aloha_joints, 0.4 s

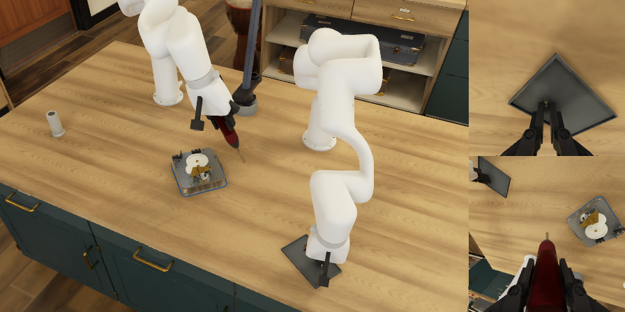R joints 28 28 20 71 11 82 42, 458 131 1064, -23 25 -94, 0 -97 -26, 36. L joints -6 37 -12 99 8 56 -10, 575 489 791, -19 -4 -98, 20 -98 0, 9. Camera 1240 533 1739, -67 -31 -68, -43 90 0
[-0.110, 0.638, -0.215, 1.729, 0.136, 0.986, -0.180, 0.11, 0.481, 0.488, 0.352, 1.241, 0.194, 1.423, 0.734, 0.41]

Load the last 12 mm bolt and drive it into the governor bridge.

[-0.110, 0.638, -0.215, 1.729, 0.136, 0.986, -0.180, 0.01, 0.480, 0.488, 0.352, 1.238, 0.195, 1.426, 0.734, 0.23]
